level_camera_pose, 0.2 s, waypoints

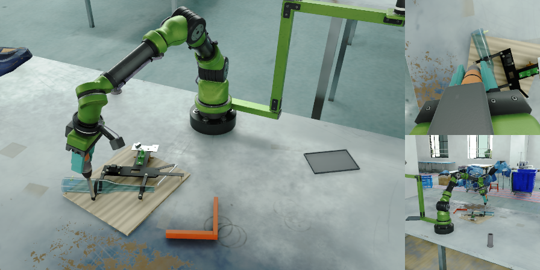R -311 630 730, -30 95 8, 26 0 96, 35. Camera 787, 0 60 80, 100 0 0
R422658432470595508526500596035

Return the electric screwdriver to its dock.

R422657432470595508526500596025
